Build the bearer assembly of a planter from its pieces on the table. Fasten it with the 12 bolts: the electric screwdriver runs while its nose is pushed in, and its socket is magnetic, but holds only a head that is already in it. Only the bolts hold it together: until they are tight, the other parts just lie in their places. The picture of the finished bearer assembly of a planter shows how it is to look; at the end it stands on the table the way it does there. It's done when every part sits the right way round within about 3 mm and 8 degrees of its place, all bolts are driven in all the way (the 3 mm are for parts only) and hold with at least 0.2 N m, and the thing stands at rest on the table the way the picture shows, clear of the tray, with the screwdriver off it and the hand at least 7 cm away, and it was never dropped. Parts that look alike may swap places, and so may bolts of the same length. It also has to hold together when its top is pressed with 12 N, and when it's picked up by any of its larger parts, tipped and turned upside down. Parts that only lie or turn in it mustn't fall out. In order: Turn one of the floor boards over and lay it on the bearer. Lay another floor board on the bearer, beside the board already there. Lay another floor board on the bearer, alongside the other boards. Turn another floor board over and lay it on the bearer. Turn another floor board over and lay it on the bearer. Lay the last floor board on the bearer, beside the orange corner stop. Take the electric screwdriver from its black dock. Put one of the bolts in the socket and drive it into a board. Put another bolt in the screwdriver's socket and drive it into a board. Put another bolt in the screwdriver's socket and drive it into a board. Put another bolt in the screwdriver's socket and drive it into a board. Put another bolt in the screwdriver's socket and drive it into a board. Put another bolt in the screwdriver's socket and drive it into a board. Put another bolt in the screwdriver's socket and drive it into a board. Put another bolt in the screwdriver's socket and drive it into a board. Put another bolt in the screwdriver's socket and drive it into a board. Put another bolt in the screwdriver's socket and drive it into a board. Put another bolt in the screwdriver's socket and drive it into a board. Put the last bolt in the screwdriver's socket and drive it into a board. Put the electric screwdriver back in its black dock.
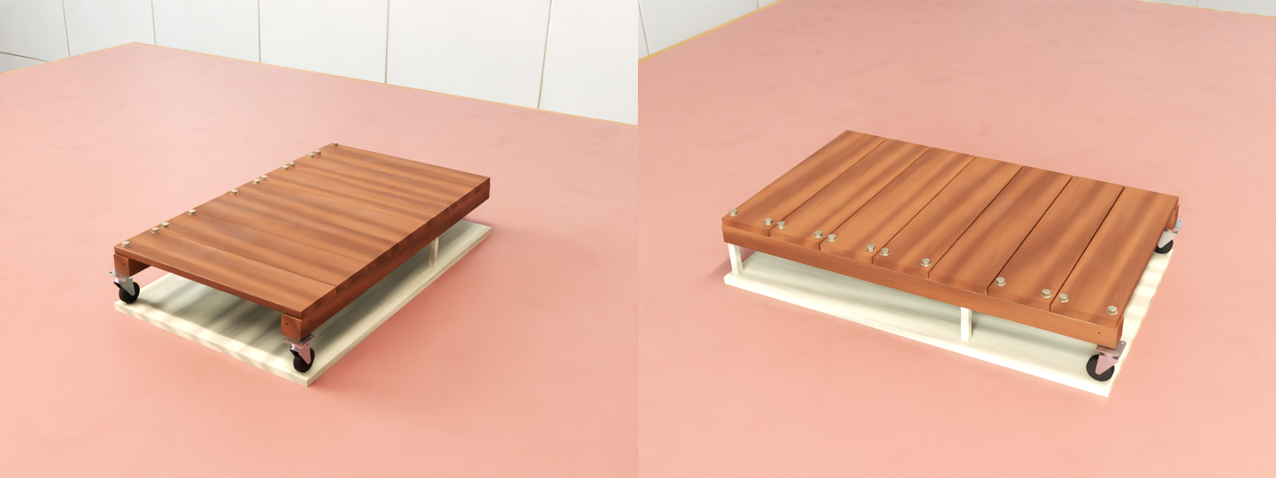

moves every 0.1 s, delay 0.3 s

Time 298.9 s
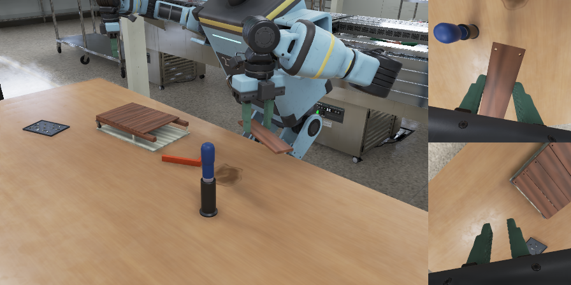C526 R400593636500600501533501406024e428557706 L522595462501600499593500536042e594566475

L476500544501512500500e472500493
Re499503500 L478500545501511500500
L478499546500511501500
L477502546500511500500e462496496
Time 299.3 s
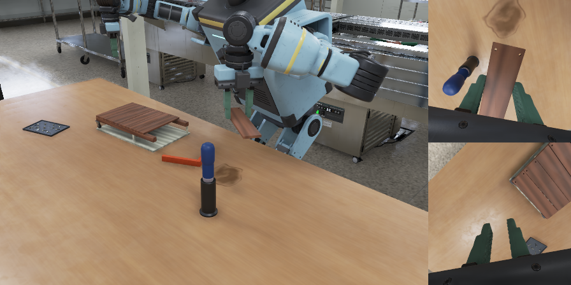C526 R400594636500600501533501406024e428556706 L512595481501600499598499519042e585567472

L475500545501511500500e460489497
Re500500500 L476499545501512500500e459484500
L478499545501512500500
L478499545500511501500e456488506
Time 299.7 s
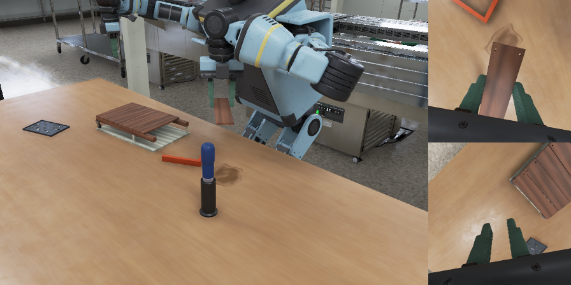C526 R400593636500600501533501406024e427557706 L502595501500600499600500502042e570566470

L479502544500510500500e457484509
L477499543500511500500
L475499543501511500500e453490516
Re499504499 L476500542501510500500
